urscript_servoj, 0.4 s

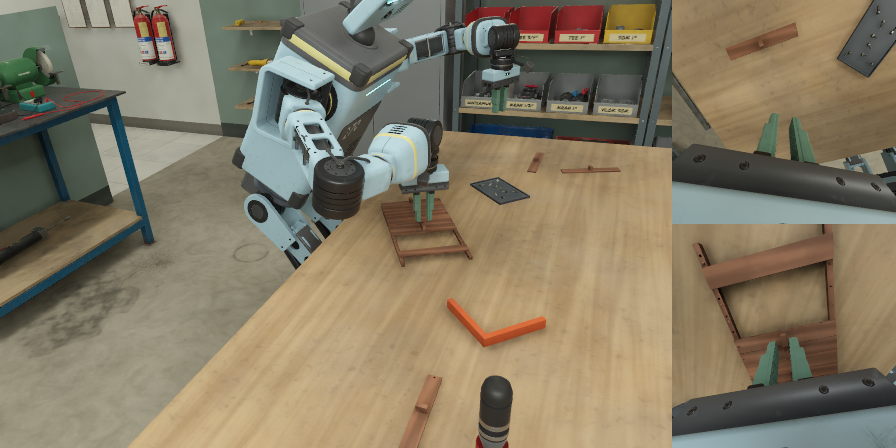R joints 101 52 -81 135 -104 94 141, 364 -196 52, 1 0 -100, -86 -52 0, 17. L joints 123 69 -81 121 96 -99 21, 429 330 170, 0 0 -100, -51 -86 0, 17. Torso joints 349. Base. Camera 735 -1336 674, -42 78 -47, 90 44 -7
servoj([1.7689, 0.9056, -1.4201, 2.3605, -1.8116, 1.6336, 2.4573]) # right
rq_move(216) # right
servoj([2.1398, 1.2051, -1.4137, 2.1095, 1.6749, -1.7197, 0.3715]) # left
rq_move(216) # left
set_torso([0.349])
set_base([0.000, 0.000, 0.0000])

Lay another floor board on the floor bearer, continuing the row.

servoj([1.8818, 1.0537, -1.2960, 2.3155, -1.6125, 1.6974, 2.0431]) # right
set_base([0.000, 0.000, 0.0001])
